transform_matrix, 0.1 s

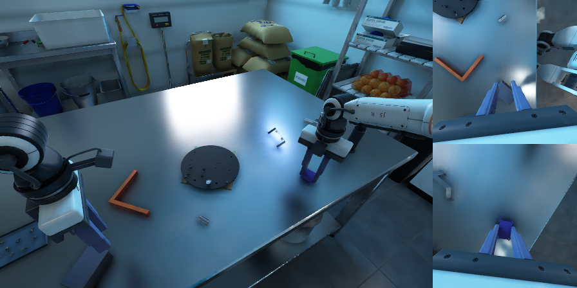R 594 -311 782, -1 0 -100, -70 -71 1, 33. L 344 244 879, -1 -5 -100, -84 -54 4, 35. Base. Head 0 41. Camera 154 0 1306, 75 0 -66, 0 -100 0
right matrix: 0.714 -0.700 -0.008 0.594 -0.700 -0.714 -0.004 -0.311 -0.003 0.008 -1.000 0.782; gripper: 0.033
left matrix: 0.537 -0.843 -0.015 0.344 -0.843 -0.536 -0.052 0.244 0.036 0.040 -0.999 0.879; gripper: 0.035
base: 0.000 0.000 0.000
head: 0.001 0.723

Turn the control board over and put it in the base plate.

right matrix: 0.678 -0.735 0.002 0.587 -0.734 -0.678 0.046 -0.302 -0.032 -0.033 -0.999 0.798; gripper: 0.000
left matrix: 0.624 -0.780 -0.047 0.353 -0.774 -0.609 -0.174 0.229 0.107 0.145 -0.984 0.882; gripper: 0.021
head: 0.003 0.722
